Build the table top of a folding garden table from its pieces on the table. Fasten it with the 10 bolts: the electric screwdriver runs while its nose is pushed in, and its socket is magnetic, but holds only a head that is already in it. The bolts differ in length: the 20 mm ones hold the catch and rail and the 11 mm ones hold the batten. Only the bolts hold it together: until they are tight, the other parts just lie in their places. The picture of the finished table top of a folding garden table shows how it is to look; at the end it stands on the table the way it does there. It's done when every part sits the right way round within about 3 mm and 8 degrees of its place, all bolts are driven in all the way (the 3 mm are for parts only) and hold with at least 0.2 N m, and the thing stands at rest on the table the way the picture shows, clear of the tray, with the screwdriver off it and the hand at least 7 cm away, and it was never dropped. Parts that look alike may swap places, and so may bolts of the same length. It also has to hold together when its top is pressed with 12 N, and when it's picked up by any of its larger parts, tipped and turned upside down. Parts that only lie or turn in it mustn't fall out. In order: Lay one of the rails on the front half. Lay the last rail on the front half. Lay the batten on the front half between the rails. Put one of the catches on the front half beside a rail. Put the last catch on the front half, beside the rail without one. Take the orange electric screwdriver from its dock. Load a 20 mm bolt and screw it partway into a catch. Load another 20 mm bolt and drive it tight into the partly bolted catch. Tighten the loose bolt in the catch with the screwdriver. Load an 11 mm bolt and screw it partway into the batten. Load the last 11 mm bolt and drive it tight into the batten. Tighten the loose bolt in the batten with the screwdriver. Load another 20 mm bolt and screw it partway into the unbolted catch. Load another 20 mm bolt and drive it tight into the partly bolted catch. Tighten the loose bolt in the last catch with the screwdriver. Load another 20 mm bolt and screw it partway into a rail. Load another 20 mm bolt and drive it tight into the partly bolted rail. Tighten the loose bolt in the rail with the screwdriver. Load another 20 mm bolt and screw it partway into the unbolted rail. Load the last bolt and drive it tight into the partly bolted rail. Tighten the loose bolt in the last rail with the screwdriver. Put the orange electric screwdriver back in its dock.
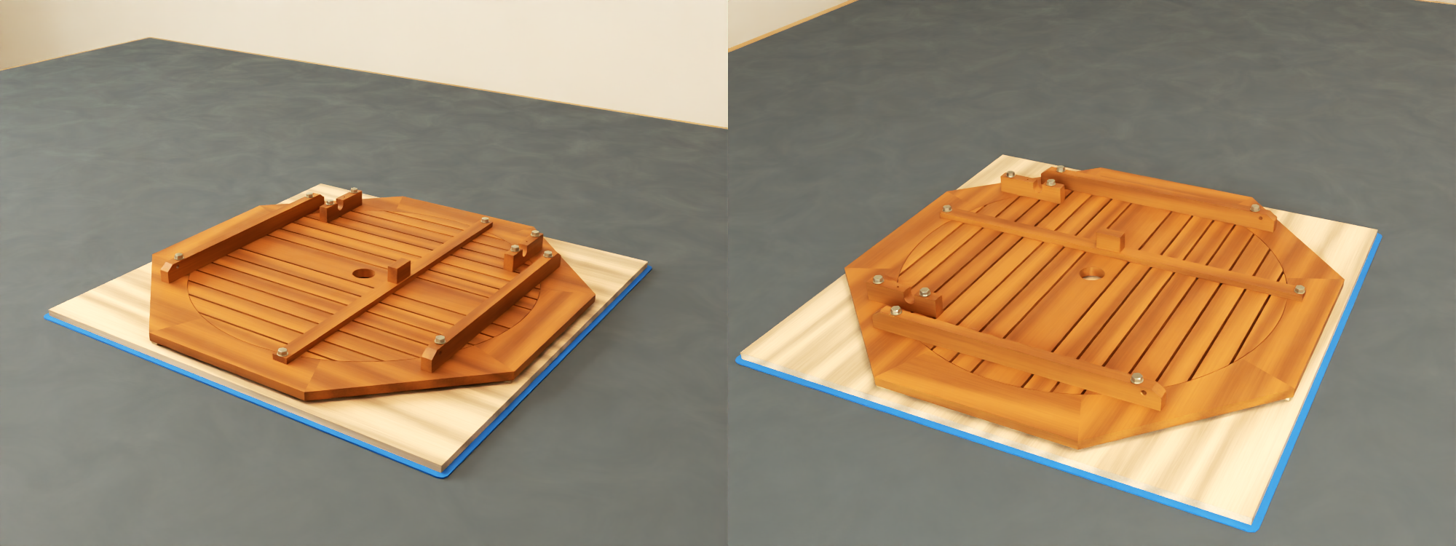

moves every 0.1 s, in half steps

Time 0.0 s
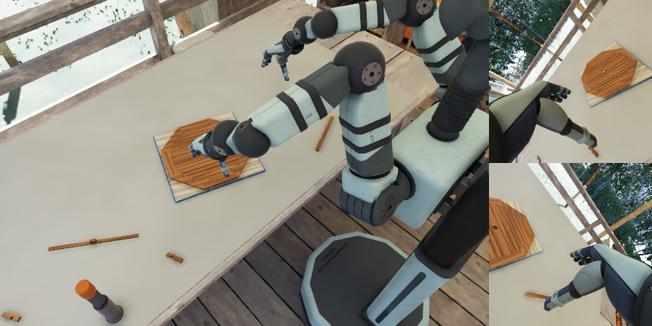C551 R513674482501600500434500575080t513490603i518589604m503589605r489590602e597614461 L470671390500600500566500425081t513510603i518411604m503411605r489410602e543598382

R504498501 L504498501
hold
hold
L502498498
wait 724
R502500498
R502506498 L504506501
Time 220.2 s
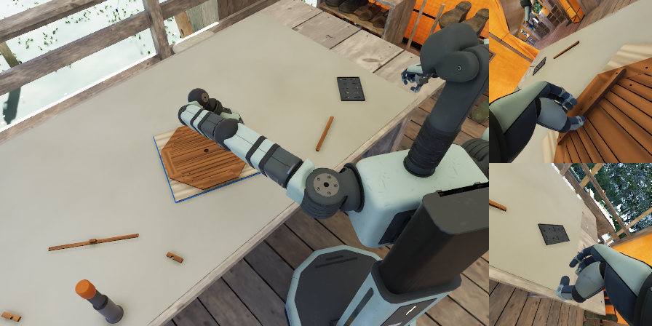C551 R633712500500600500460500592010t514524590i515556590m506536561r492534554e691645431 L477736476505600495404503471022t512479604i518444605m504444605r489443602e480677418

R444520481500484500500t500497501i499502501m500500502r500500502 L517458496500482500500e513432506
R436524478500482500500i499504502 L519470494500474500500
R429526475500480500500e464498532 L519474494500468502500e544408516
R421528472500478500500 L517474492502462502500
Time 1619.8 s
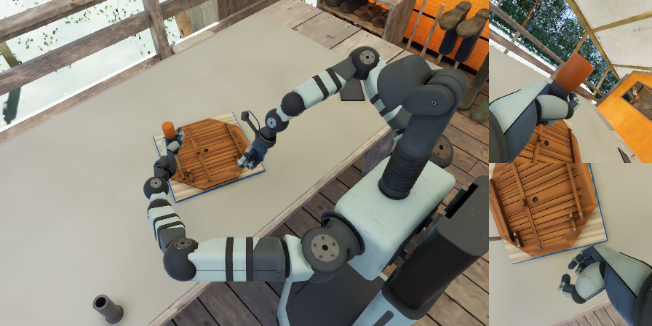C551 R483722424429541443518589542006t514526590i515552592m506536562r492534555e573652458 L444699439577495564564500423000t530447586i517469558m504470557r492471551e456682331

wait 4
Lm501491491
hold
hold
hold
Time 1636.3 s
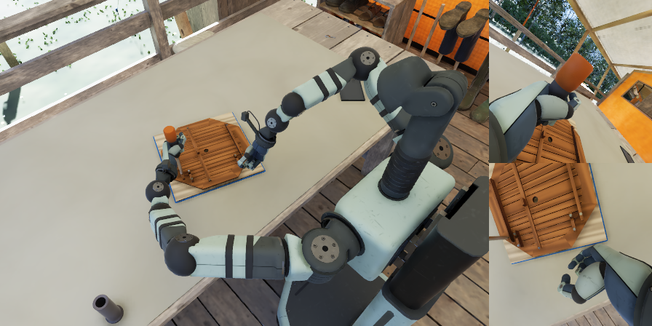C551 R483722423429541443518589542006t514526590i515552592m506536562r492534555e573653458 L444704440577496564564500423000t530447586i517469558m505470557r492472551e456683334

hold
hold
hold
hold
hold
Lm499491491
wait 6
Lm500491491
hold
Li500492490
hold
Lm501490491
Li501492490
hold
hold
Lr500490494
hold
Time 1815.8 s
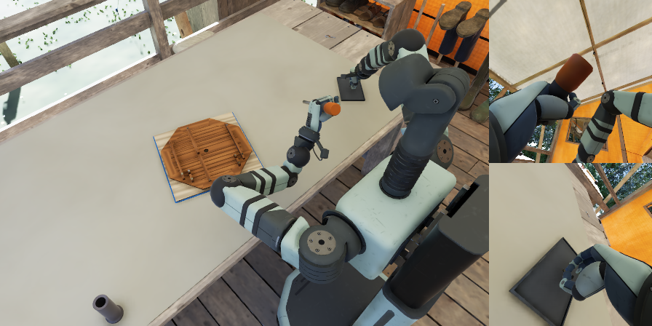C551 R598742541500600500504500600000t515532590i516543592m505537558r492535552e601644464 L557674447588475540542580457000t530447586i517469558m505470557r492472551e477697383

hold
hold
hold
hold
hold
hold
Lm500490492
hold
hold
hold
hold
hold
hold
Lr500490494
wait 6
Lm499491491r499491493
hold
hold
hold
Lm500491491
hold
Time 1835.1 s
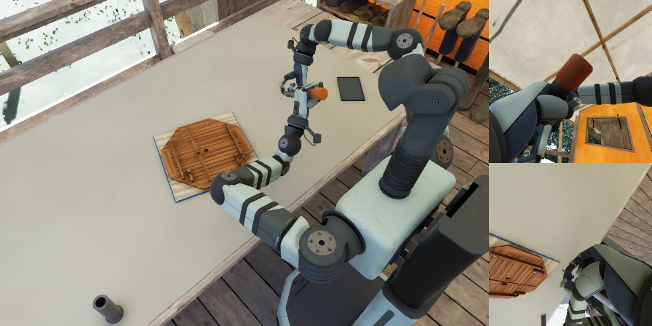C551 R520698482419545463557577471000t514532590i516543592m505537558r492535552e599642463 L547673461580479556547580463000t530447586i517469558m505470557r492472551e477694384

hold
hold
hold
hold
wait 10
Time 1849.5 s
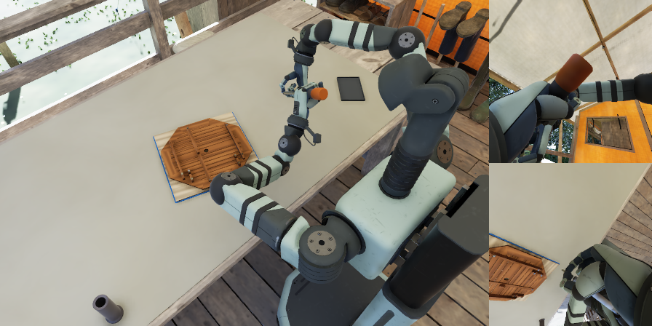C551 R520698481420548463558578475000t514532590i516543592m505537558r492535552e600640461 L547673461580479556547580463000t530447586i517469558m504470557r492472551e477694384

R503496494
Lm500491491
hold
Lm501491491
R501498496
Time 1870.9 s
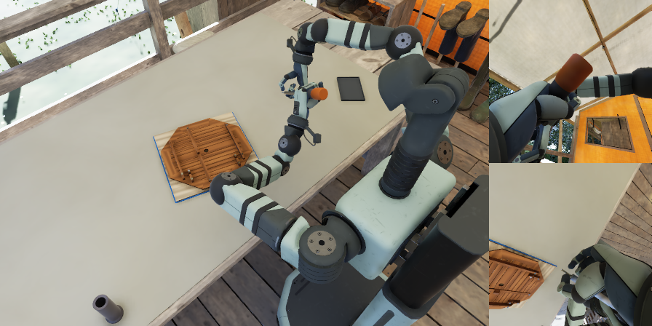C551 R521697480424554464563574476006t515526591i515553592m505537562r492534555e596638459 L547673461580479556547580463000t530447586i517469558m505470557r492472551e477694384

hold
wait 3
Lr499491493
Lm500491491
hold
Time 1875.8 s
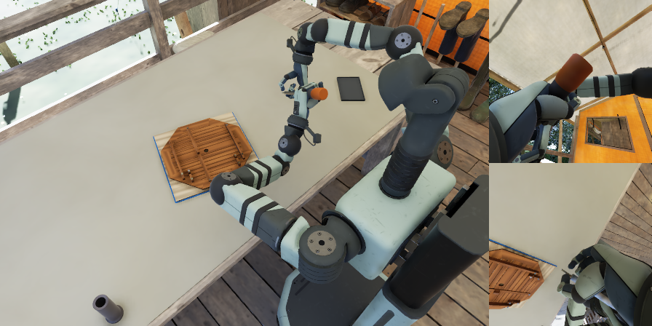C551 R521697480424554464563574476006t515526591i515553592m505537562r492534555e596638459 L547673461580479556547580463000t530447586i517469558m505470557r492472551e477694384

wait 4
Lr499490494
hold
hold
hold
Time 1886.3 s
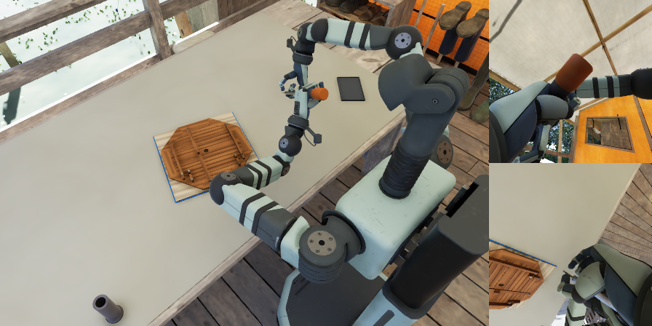C551 R521697480424554464563574476006t515526591i515553592m505537562r492534555e596638459 L548672460580479556547580463000t530447586i517469558m505470557r492471551e477694384

L479492489497496496500
L452500498493492491500i500492489
L427510507489488489500r499491493e474514466
L412514511488486486500
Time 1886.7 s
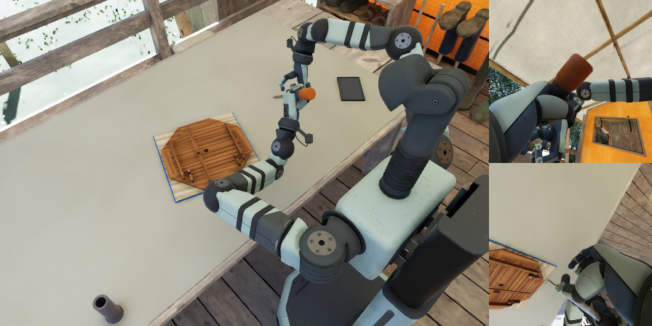C551 R521697480424554464563574476006t515526591i515553592m505537562r492534555e596638459 L535673461574476562555574462000t530447586i516469558m505470557r492472551e473695379

L406514512486486484500
L406510512488486484500i501492490
R510492501 L407512514488484484500
R514488502502500500500 L411514515486484486500
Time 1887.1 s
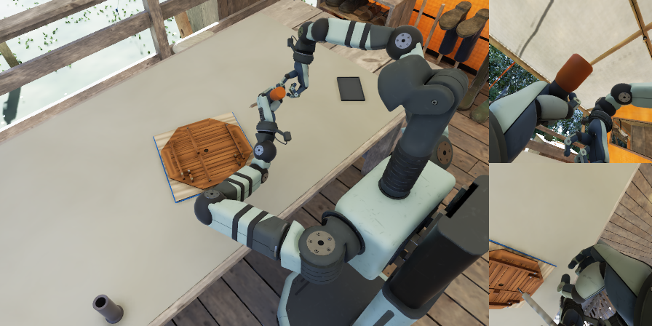C551 R522696481424554464563574476006t515526591i515553592m505537562r492534555e597638459 L515676464564474572568563462000t530447586i516469558m505470557r492472551e468696371

R506490497506496503500 L412512513486486486500
R490498485507492507500 L412510511486486484500i502492490
R462510467511488511500 L412512513486484484500
R439522456512484514500 L409512515486484484500
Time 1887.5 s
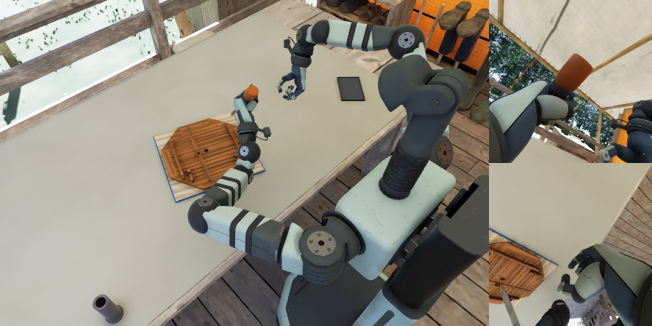C551 R517697476423551462560579486006t515526591i515553592m505537562r492534555e597638458 L495680468553475581579550464000t530447586i517469558m505470557r492472551e464695365

R428526450514482516500 L405510514486486484500
R424526450516482518500 L405510514486486484500e491498479
R424526450516482518500 L408512512486484486500
R424528450514482516500 L408514512486484486500
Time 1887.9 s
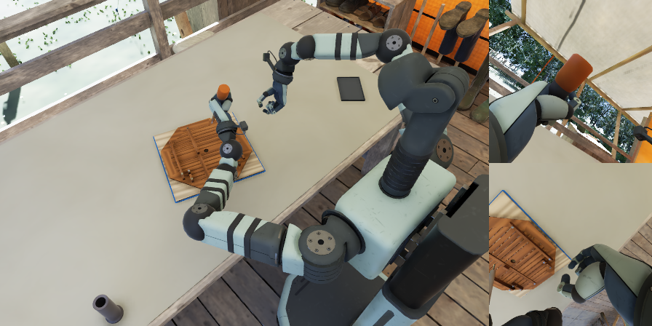C551 R500703466423546457550586503006t515526591i515553592m505537562r492534555e590641459 L474683472541478589588537469000t530447586i517469558m505470557r492472551e462694360

R426530452514482516500 L408510512486484484500
R426530452516482518500 L407508514486484484500
R429528453516484518500 L409508515486486484500
R433524457514484516500 L412510513486486484500i501492490m500490492
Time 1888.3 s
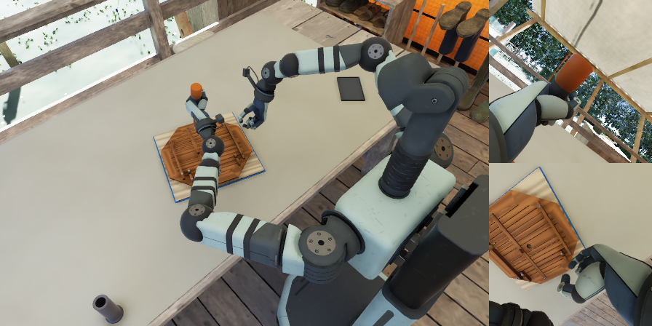C551 R483709456423542451538591519006t515526591i515553592m505537562r492534555e579645457 L452686475529482594594522476000t530447586i517469558m505470557r492472551e461691358

R442520464510486513500 L412510513484484486500
R455516472509490511500 L413508515484484486500
R472510480507494507500 L415508515486486484500e508500519
R487504488503496504500 L419512516486486484500
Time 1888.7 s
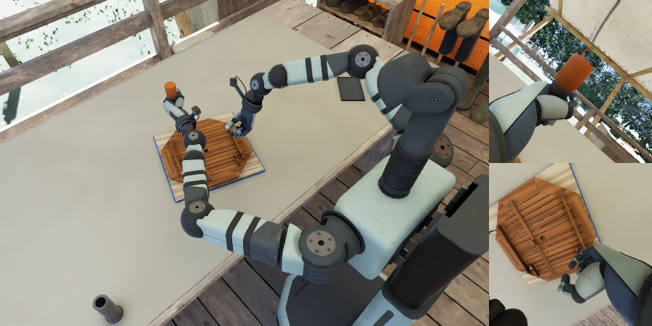C551 R474713450425540448531591527006t515526591i515553592m505537562r492534555e570648454 L432689479517489598598508484000t530447586i517469558m505470557r492472551e462690360

R497502494 L428518513488486486500r500490494
L444518513489490491500
L469526508493494495500
L490530503
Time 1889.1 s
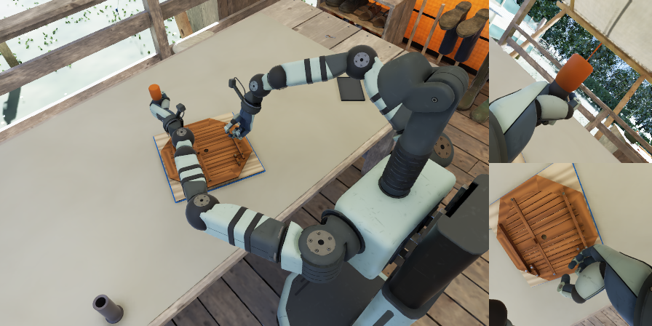C551 R473713450425540448530592527006t515526591i515553592m505537562r492534555e570648454 L421695481510494599600501490000t530447586i517469558m505470557r492471552e464691365

L502528500498498500500
L504520499r499491493
hold
Lm500491491
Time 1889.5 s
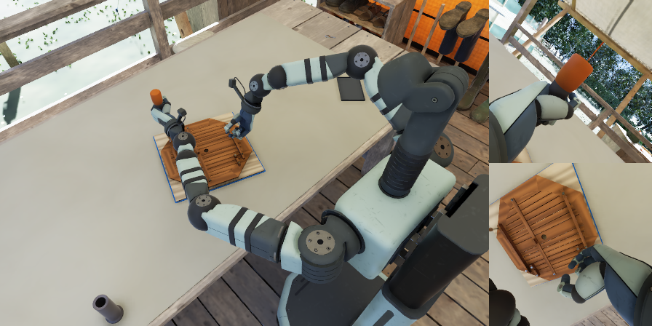C551 R474713450425540448530592527006t515526591i515553592m505537562r492534555e570648454 L421699481509494599600501491000t530447586i517469558m505470557r492471551e465693366

L504496499
L504496499498500500500
hold
hold
hold
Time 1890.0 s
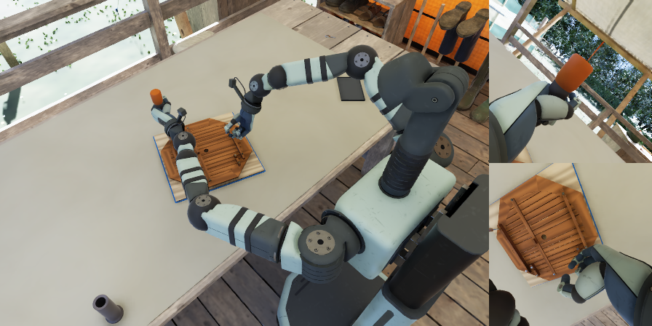C551 R474713450425540448530592527006t515526591i515553592m505537562r492534555e570648454 L421699481509494599600501491000t530447586i517469558m505470557r492471551e465693366

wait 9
Lr499491493
hold
hold
hold
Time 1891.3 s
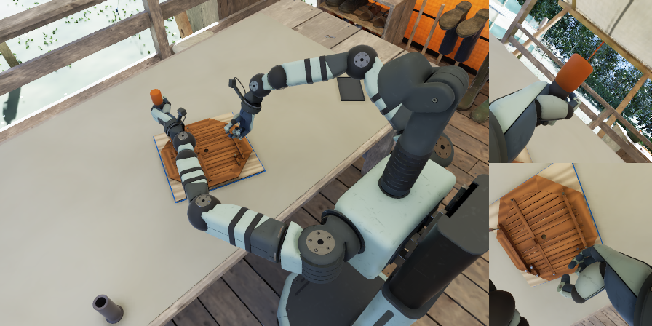C551 R474713450425540448530592527006t515526591i515553592m505537562r492534555e570648454 L421699481509494599600501491000t530447586i517469558m505470557r492472551e465693366

hold
hold
hold
hold
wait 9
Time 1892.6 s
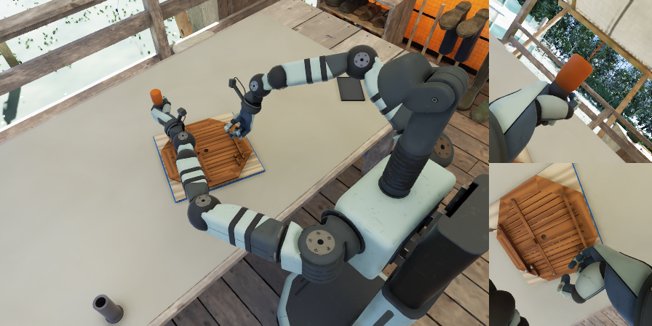C551 R474713450425540448530592527006t515526591i515553592m505537562r492534555e570648454 L421699481509494599600501491000t530447586i517469558m505470557r492472551e465693366

hold
hold
L502498498
L502500498m501491491
L502502498
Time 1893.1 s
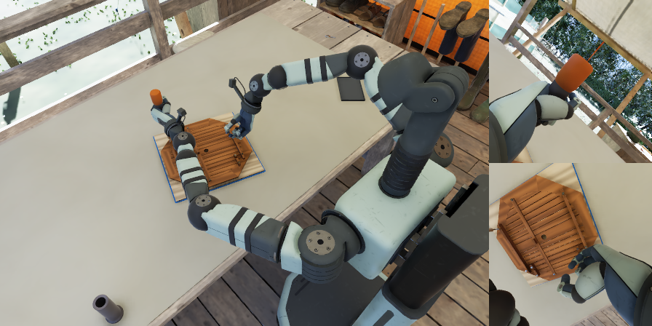C551 R474713450425540448530592527006t515526591i515553592m505537562r492534555e570648454 L421699481509494599600501491000t530447586i517469558m505470557r492472551e465693366

L501502496
hold
L502498498
Li501492489
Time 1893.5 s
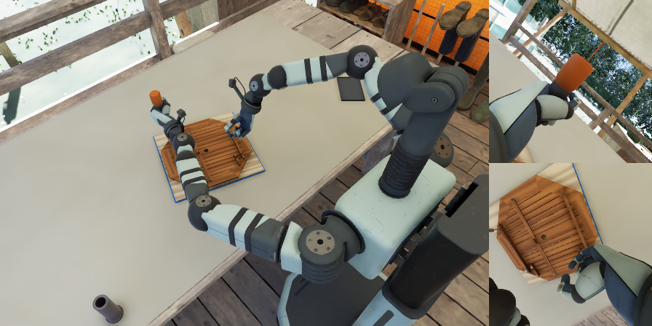C551 R474713450425540448530592527006t515526591i515553592m505537562r492534555e570648454 L420700481509494599600501491000t530447586i517469558m505470557r492472551e465693366

Lm500491491
hold
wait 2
L502498498
Lm499490491
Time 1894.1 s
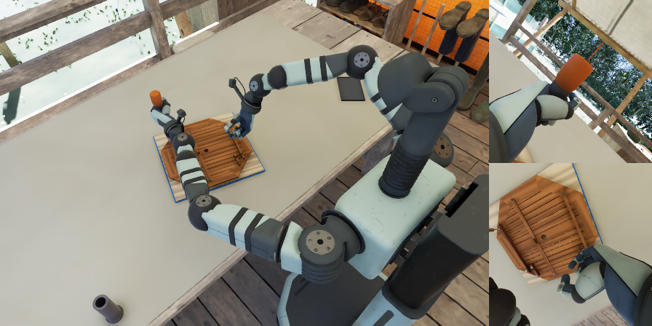C551 R474713450425540448530592527006t515526591i515553592m505537562r492534555e570648454 L420700481509494599600501491000t530447586i517469558m505470557r492472551e465694366

hold
L504500499
L504502497m500490492r500490494
hold
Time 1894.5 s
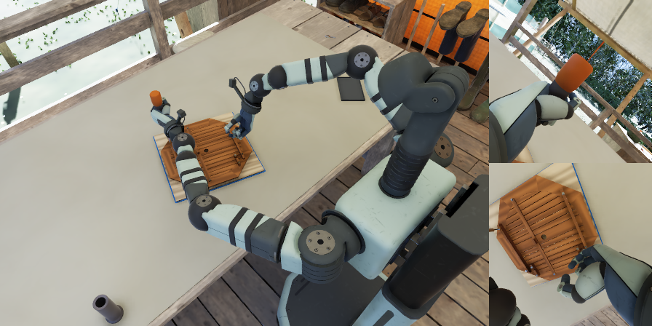C551 R474713450425540448530592527006t515526591i515553592m505537562r492534555e570648454 L421700481509494599600501491000t530447586i517469558m504470557r492472551e465694366

L502496498
hold
hold
hold
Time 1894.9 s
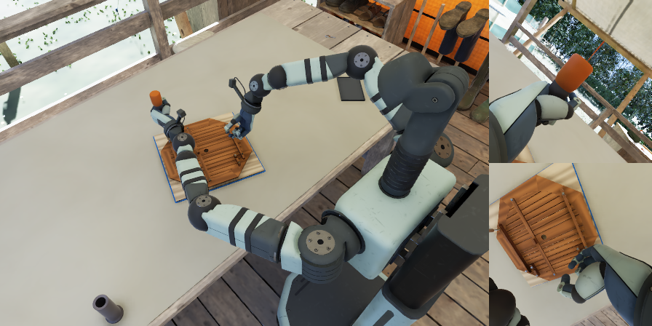C551 R474713450425540448530592527006t515526591i515553592m505537562r492534555e570648454 L420700481509495599600501491000t530447586i517469558m504470557r492471552e465693366

hold
Lr499491493
Li501492490
Lm501491491
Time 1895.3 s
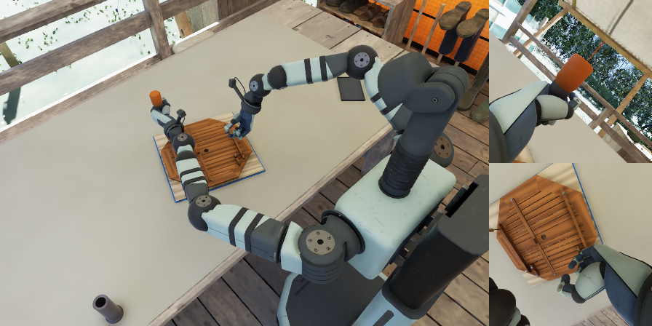C551 R474713450425540448530592527006t515526591i515553592m505537562r492534555e570648454 L420700481509495599600501491000t530447586i517469558m504470557r492471551e465693366

hold
hold
hold
hold
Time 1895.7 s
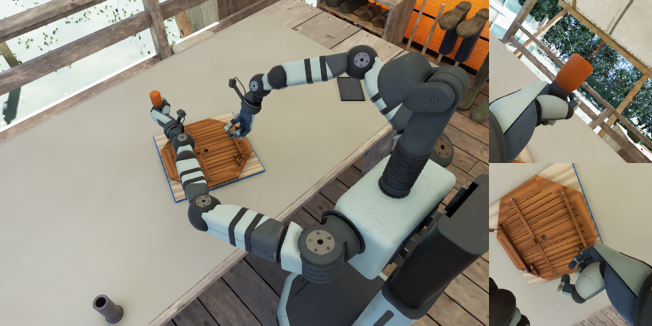C551 R474713450425540448530592527006t515526591i515553592m505537562r492534555e570648454 L420700481509495599600501491000t530447586i517469558m505470557r492472551e465693366

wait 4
Lm500491491
hold
hold
hold
Lm499490491
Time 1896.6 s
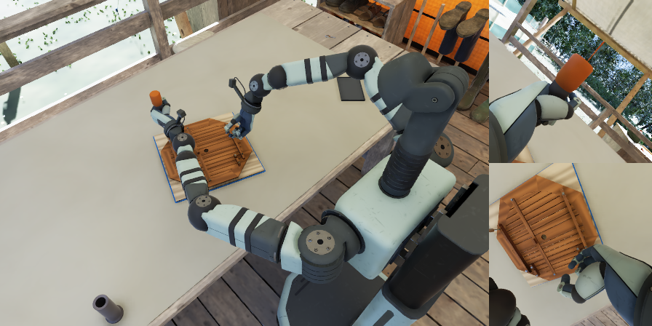C551 R474713450425540448530592527006t515526591i515553592m505537562r492534555e570648454 L420700481509494599600501491000t530447586i517469558m505470557r492472551e465693366

hold
hold
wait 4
Lm501490492
hold
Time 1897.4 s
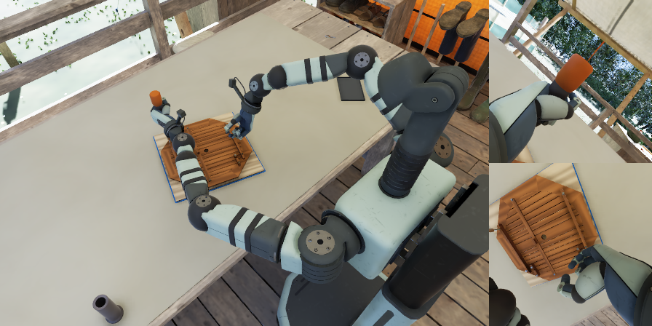C551 R474713450425540448530592527006t515526591i515553592m505537562r492534555e570648454 L420700481509494599600501491000t530447586i517469558m504470557r492472551e465693366

hold
Lr499491494
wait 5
Lm500491491
L504496499
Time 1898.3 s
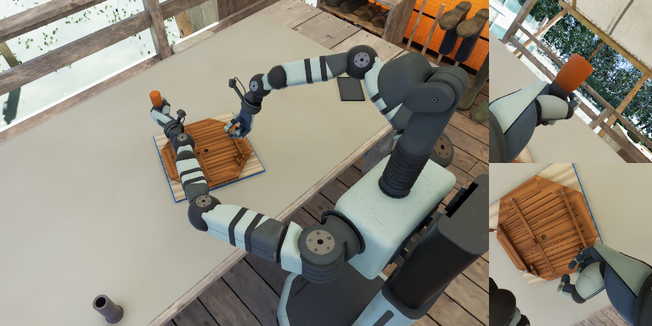C551 R474713450425540448530592527006t515526591i515553592m505537562r492534555e570648454 L420700481509494599600501491000t530447586i517469558m505470557r492471552e465693366

Lr499491493
hold
hold
Li502492490
hold
L504498499
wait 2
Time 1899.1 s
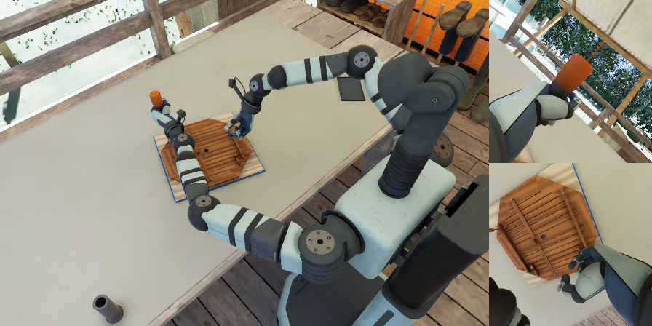C551 R474713450425540448530592527006t515526591i515553592m505537562r492534555e570648454 L421700481509494599600501491000t530447586i517469558m505470557r492472551e465694366

L504498501
L502498500
L502498498i501492490
hold
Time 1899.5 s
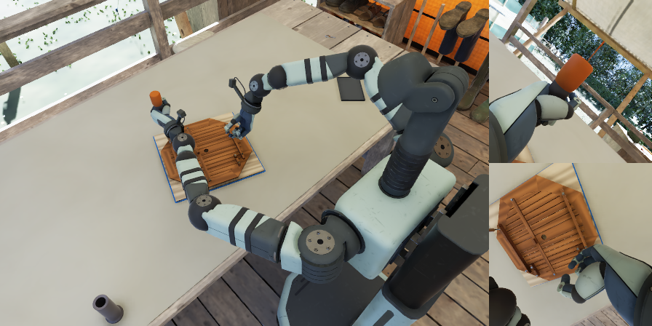C551 R474713450425540448530592527006t515526591i515553592m505537562r492534555e570648454 L420700481509494599600500491000t530447586i517469558m505470557r492472551e465694366

L504498499
Lm499491491r500491493
hold
hold
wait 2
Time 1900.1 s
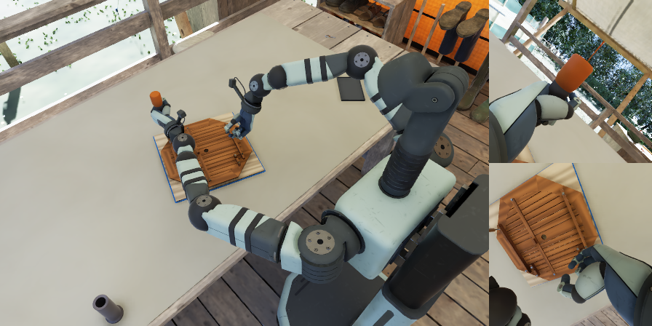C551 R474713450425540448530592527006t515526591i515553592m505537562r492534555e570648454 L420701481509494599600501491000t530447586i517469558m504470557r492472551e465694366

hold
Lm501490491
hold
hold
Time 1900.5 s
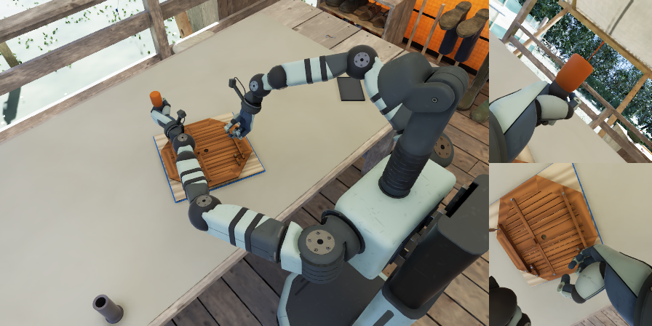C551 R474713450425540448530592527006t515526591i515553592m505537562r492534555e570648454 L420701481509494599600501491000t530447586i517469558m505470557r492472551e465694367

Li501492489
hold
Lr499490494
hold
